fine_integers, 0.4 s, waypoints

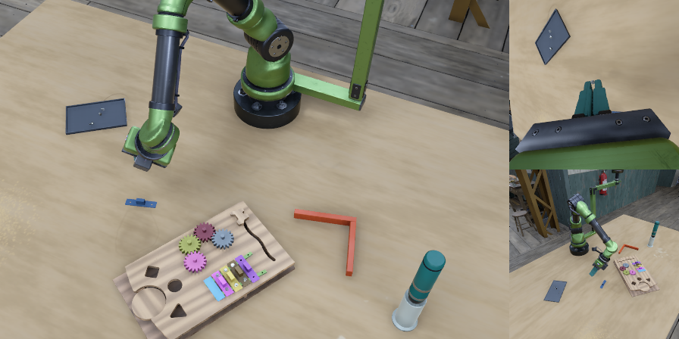R 329 -154 73, -28 -49 -82, -27 86 -43, 6. Camera 936 397 993, -57 -26 -78, -42 91 0
32893,-15408,7323,2775,-26966,6859,616

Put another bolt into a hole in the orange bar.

34914,-10347,7301,10600,-25148,5111,0
